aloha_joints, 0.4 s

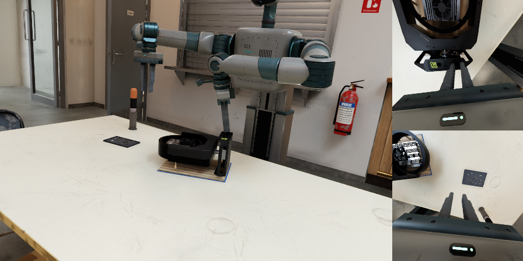R joints 97 62 -92 119 -85 92 47, 516 -340 268, 0 0 -100, 16 -99 0, 27. L joints 81 24 -89 108 -86 97 28, 484 79 171, -23 10 -97, -82 -56 14, 17. Torso joints 734. Base. Camera 1547 690 475, -79 -56 -26, -60 80 8
[1.419, 0.424, -1.553, 1.888, -1.505, 1.696, 0.491, 0.13, 1.691, 1.082, -1.610, 2.071, -1.492, 1.599, 0.828, 0.21, 0.734, 0.000, 0.000, 0.000]

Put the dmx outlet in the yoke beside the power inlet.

[1.418, 0.417, -1.554, 1.876, -1.506, 1.698, 0.483, 0.00, 1.690, 1.082, -1.610, 2.070, -1.492, 1.599, 0.828, 0.21, 0.734, 0.000, 0.000, 0.000]
